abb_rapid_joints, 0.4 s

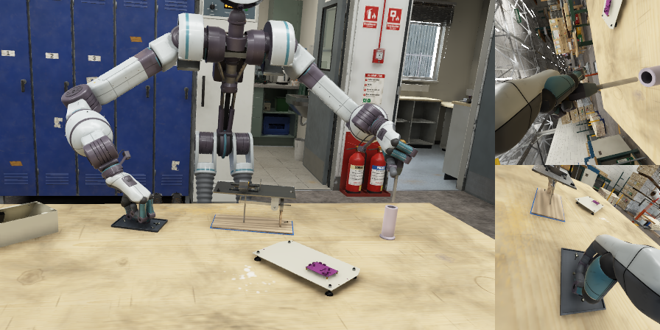R joints 38 57 -36 91 86 -51 -36, 628 -364 1, -9 9 -99, 69 73 0, 0, tips 24 49 133, 28 65 135, 9 54 83. L joints 39 49 -23 106 -3 -49 -13, 804 463 255, 57 71 -40, -80 59 -10, 0, tips 84 -118 98, 31 -42 85, 8 -44 74. Torso joints 517. Base. Camera 1966 -312 532, -95 20 -24, 19 98 6
T_ROB_R: MoveAbsJ [37.9,56.7,-36.3,90.7,85.7,-51.3,-36.4], vmax, fine, tool0;
T_ROB_R: g_MoveTo 0.0;
T_ROB_R: Set_thumb [24.5,48.8,132.8];
T_ROB_R: Set_index [27.9,64.6,135.1];
T_ROB_R: Set_middle [8.9,54.5,83.1];
T_ROB_L: MoveAbsJ [38.5,48.6,-23.3,106.3,-3.3,-49.3,-12.7], vmax, fine, tool0;
T_ROB_L: g_MoveTo 0.0;
T_ROB_L: Set_thumb [84.0,-117.8,98.0];
T_ROB_L: Set_index [31.4,-41.6,84.9];
T_ROB_L: Set_middle [7.7,-44.0,74.3];
Set_torso [517.3];
Set_base [0.0,0.0,0.0];

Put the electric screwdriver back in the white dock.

T_ROB_R: MoveAbsJ [37.9,56.6,-36.3,90.6,85.7,-51.3,-36.4], vmax, fine, tool0;
T_ROB_R: Set_thumb [24.6,51.6,131.8];
T_ROB_R: Set_index [28.7,61.8,133.4];
T_ROB_R: Set_middle [8.9,53.7,83.3];
T_ROB_L: MoveAbsJ [35.4,46.3,-23.5,102.9,-8.8,-45.1,-9.8], vmax, fine, tool0;
T_ROB_L: Set_thumb [83.0,-117.9,98.6];
T_ROB_L: Set_index [31.9,-42.8,79.5];
T_ROB_L: Set_middle [7.5,-48.4,69.0];
